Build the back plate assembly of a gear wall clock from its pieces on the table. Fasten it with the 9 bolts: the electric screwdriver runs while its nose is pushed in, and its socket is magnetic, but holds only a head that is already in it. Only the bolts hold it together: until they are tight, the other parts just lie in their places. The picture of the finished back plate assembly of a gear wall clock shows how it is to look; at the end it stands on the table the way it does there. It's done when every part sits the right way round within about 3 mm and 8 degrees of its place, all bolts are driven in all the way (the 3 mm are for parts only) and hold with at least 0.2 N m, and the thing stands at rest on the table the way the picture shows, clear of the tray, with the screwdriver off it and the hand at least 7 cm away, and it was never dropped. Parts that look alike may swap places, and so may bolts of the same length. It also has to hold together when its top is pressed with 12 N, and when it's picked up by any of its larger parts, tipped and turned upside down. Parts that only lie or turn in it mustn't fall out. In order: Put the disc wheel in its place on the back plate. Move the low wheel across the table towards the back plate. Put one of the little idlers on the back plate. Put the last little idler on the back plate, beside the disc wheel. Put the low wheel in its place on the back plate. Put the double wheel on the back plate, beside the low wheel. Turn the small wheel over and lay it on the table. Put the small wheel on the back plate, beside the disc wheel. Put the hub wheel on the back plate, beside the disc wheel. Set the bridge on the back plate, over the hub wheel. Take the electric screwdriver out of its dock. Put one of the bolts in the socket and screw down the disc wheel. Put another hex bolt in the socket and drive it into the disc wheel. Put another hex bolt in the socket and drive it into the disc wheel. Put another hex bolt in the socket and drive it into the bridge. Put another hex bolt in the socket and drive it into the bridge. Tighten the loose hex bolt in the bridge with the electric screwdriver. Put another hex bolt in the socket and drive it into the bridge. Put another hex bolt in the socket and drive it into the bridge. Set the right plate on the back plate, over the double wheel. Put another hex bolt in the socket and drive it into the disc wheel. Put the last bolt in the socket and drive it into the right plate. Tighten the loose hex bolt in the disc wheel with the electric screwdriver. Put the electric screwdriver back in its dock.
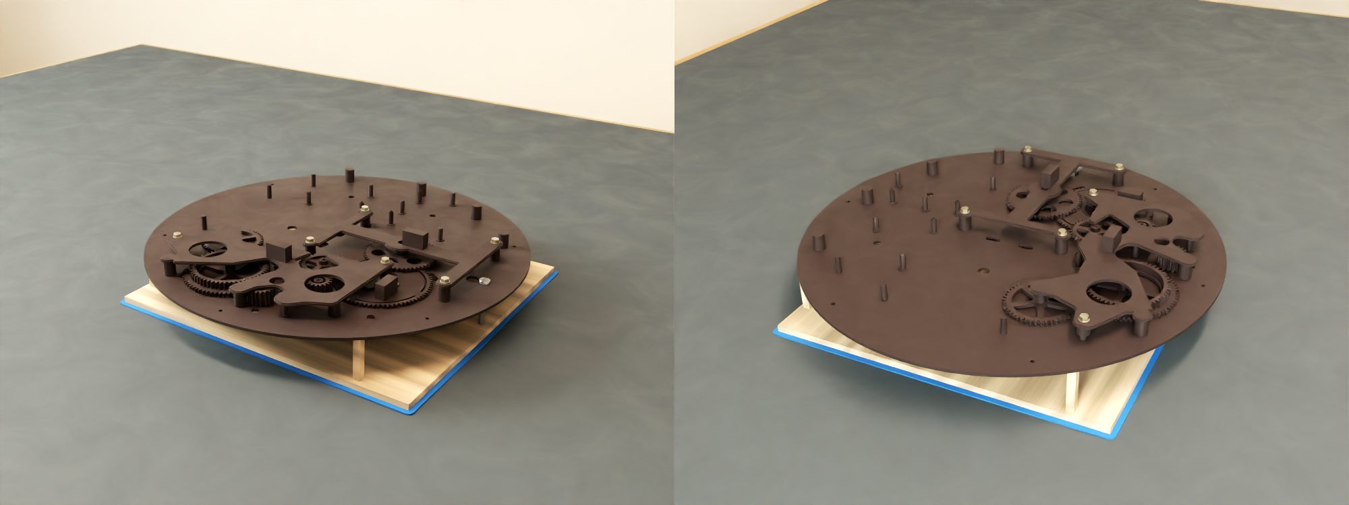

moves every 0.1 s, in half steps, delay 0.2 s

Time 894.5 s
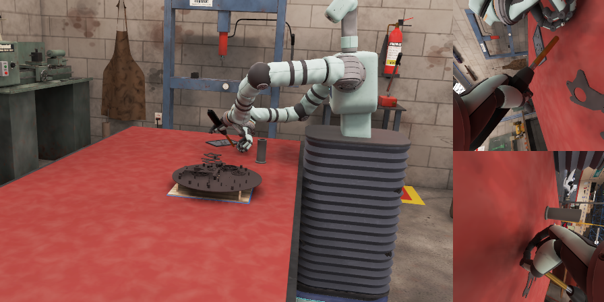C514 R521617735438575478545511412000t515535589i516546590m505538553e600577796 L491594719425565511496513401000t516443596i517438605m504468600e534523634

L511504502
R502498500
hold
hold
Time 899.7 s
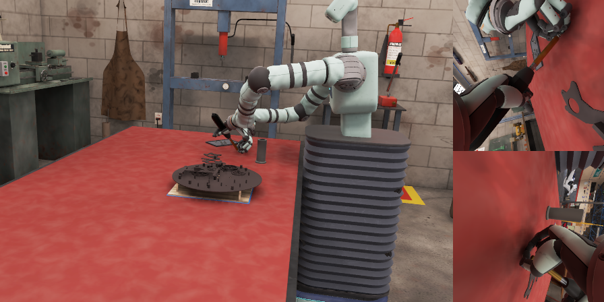C514 R521617735438575478545511412000t516534590i516545591m505538553e600577796 L495597720425565512496513401000t516443596i517438605m504467601e534525634

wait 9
Lm501507496
hold
hold
hold
Lm501508495
Rt501510493i502492495
Rt501513491i502490493
Ri502489493
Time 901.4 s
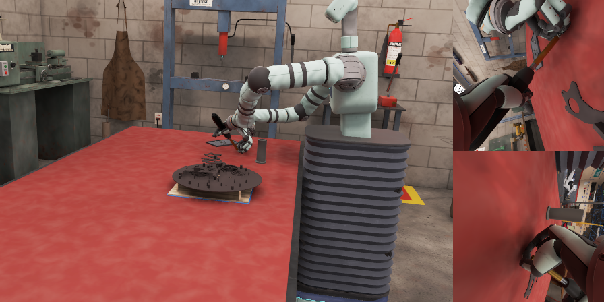C514 R521617735438575478545511412000t516534590i516545591m505538553e600577796 L495597720425565512496513401000t516443596i517438605m504467601e534525634

Rt502514491
hold
hold
hold
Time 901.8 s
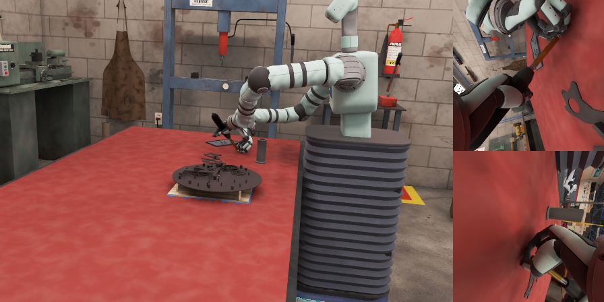C514 R521617735438575478545511412000t515535590i517545591m505538553e600577796 L495597720425565512496513401000t516443596i517438605m504468601e534525634

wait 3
Rt502514490 L502496500
L504498501
L505500503m501507496
L505498503
L504498501
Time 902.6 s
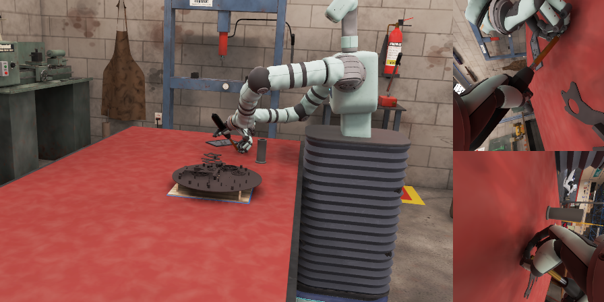C514 R521617735438575478545511412000t515535590i517545591m505538553e600577796 L495598721425565512496513401000t516443596i517438605m504467601e535526635

L506498501
L506500501m501508495
L507500503
L509500503
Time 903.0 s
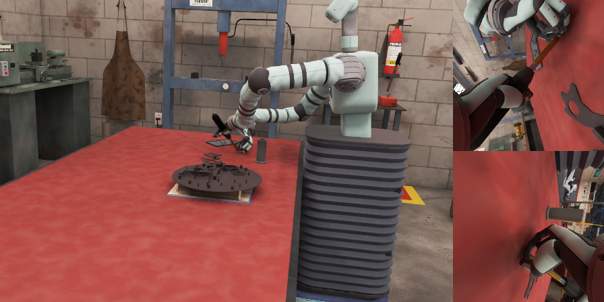C514 R521617735438575478545511412000t516535590i517545591m505538553e600577796 L495598721425565512496513401000t515443596i517438605m504467601e535526635

L509502503
L509504503
L509504503
L509502505
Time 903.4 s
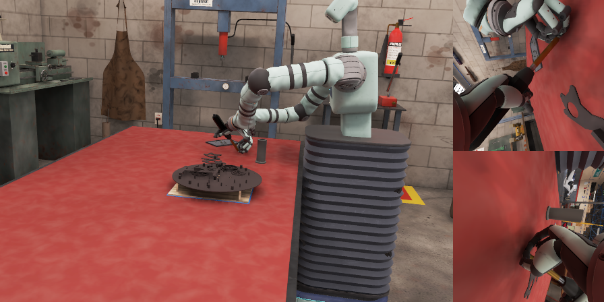C514 R521617735438575478545511412000t516535590i517545591m505538553e600577796 L496598722425566512496513401000t515443596i517438605m504467601e535527635

L509502505
Ri501489494 L509502505
L509500505
hold
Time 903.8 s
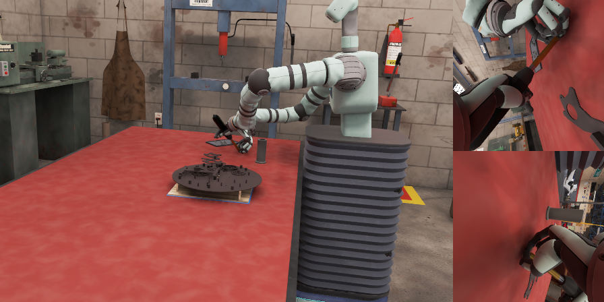C514 R521617735438575478545511412000t516535590i517545591m505538553e600577796 L496599722426566512496513401000t515443596i517438605m504467601e535527636

L507500505
hold
L507500503
hold
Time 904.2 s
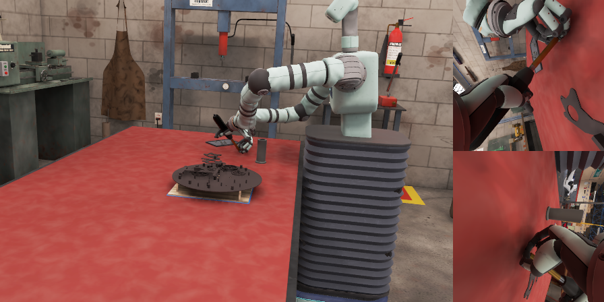C514 R521617735438575478545511412000t516535590i517545591m505538553e600577796 L497598722426566512496513401000t515443596i517438605m504467601e535527636

hold
hold
hold
hold
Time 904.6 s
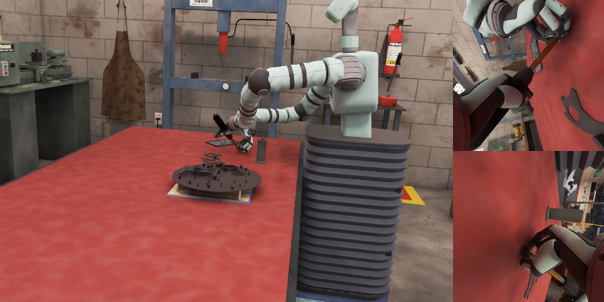C514 R521617735438575478545511412000t516535590i517545591m505538553e600577796 L497598722426566512496513401000t515443596i517438605m504467601e535527636

hold
hold
hold
L509500503497500505500
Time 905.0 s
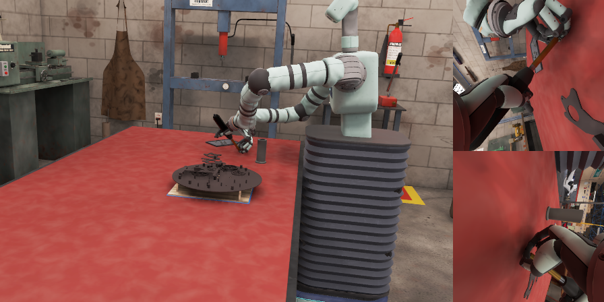C514 R521617735438575478545511412000t516535590i517545591m505538553e600577796 L497598722426566512496513401000t515443596i517438605m504467601e535527636

L511496506493500509500
L515490508488500514500
L520484509485500519500e495482531
L511490514484504511500
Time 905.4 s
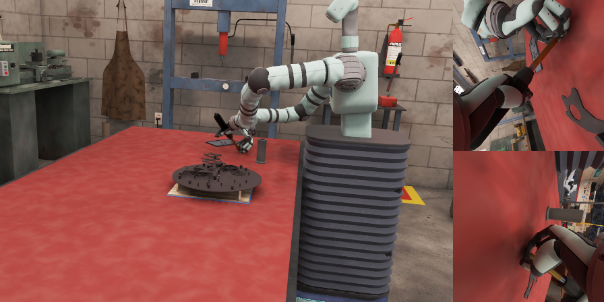C514 R521617735438575478545511412000t516535590i517545591m505538553e601577796 L498597723422562510495509401000t515443596i517438605m504467601e534525638

Rt501513491i501490495 L495504521485512494500m501507496
Rt502514490 L485514517491514481500
R498498498i501492496 L482520511498512474500
Rt500509495 L486524502504508473500
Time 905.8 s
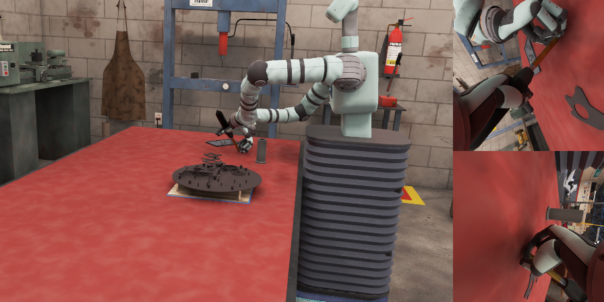C514 R521617735438575478545511412000t516536590i517542590m505538553e600577796 L496597726425565509488500401000t515443596i517438605m504467601e533519644

Rt500507496i501495497m500500501 L491526493510502476500
Rt500506497i501496498m500500502 L497524484517496479500
Rt500507496i501495497 L504522477522490484500
L512518474523486492500
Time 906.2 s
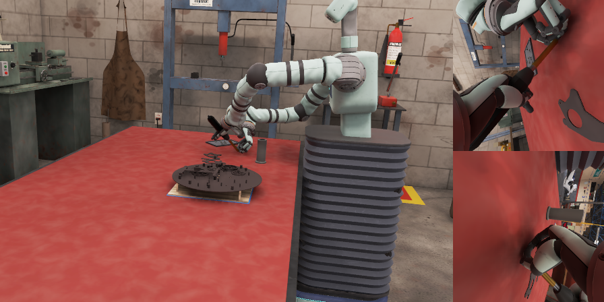C514 R521617735438575478545511411000t517537589i517542590m505538554e601577796 L493603726439577516487510401000t515443596i517438605m504468601e534525641

Rt499508496i500494497 L516510475522484500500
Rt499508495 L520500476518480509500
Ri500493496 L525494480513478518500
Rt500509494i501492495 L526486486508482523500e522544474
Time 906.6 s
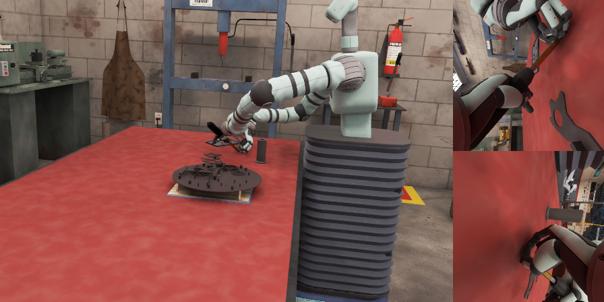C514 R522617735438576478545511411000t517538589i517542590m505538555e601577796 L495605720438576520501526403000t515443596i517438605m504468601e539539628

Rt500510494 L525480490500486526500t504477480
Ri501491495m500500499 L524476498492490528500
Rt500510493 L519474507484494527500
R502498500t500511492i502490494m500500499 L496504501503502491500
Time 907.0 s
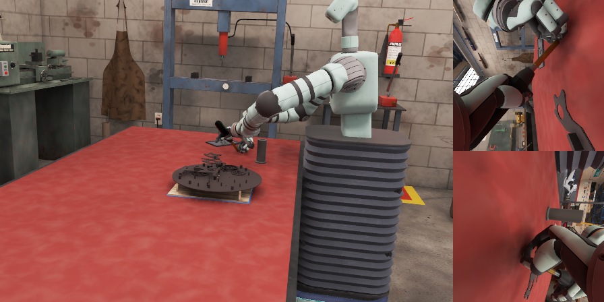C514 R521617735438575478545511412000t517538589i516542590m506538554e601577796 L499601717423563513507528404000t515442596i517437605m504468601e542545624

Rt500512492m500500499 Lm501507496
Ri502490494 Lt504478481
hold
hold
